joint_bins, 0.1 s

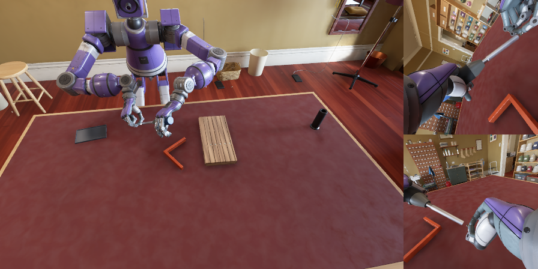R joints 92 33 -81 121 9 -88 137, 548 -11 86, 44 51 -74, 78 -63 3, 0, tips 18 41 106, 19 53 107, 6 45 63, -10 43 56. L joints 106 47 -76 94 60 -34 -13, 675 120 144, 56 3 -83, -44 85 -27, 0, tips 18 -68 114, 21 -74 125, 4 -42 121, -13 -61 121. Torso joints 335. Base. Camera 1298 162 789, -67 12 -73, 15 99 2

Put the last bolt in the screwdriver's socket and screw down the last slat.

129 127 129 127 129 127 127 0 128 128 128 128 128 128 128 128 128 128 128 128 128 128 128 128 128 128 128 0 128 128 128 128 128 128 128 128 128 128 128 128 128 128 128 128
